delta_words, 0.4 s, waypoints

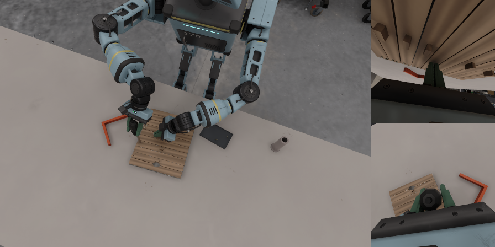R -180 871 377, -25 83 -49, -90 0 45, 35. L -97 1016 422, -64 76 2, -3 1 -100, 2. Base. Camera 1811, 4 90 43, 100 -5 0

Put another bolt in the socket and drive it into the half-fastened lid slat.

R down 4 tipaway 0 close 35 L down 4 tipaway 0 close 1 B500500500
